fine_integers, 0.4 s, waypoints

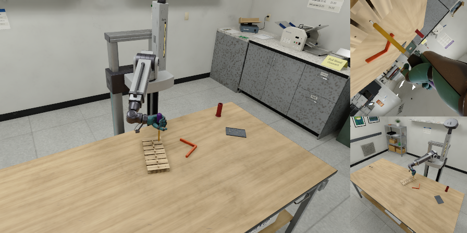R 566 -108 935, 91 40 -10, -42 89 -18, 0, tips 36 64 102, 19 31 73, 5 29 74, -8 26 68, -20 28 68. Base. Camera 1591 -749 1815, -69 47 -55, 53 85 6
56564,-10768,93488,-4934,15956,1787,0,3588,6426,10238,1913,3146,7346,540,2894,7390,-839,2596,6834,-1958,2752,6800,0,0,0

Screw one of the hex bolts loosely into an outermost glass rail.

56693,-10695,93199,-4949,16004,1783,0,3458,6572,10183,1980,3052,6729,540,2872,7369,-865,2774,6331,-1763,2746,5200,1,5,0
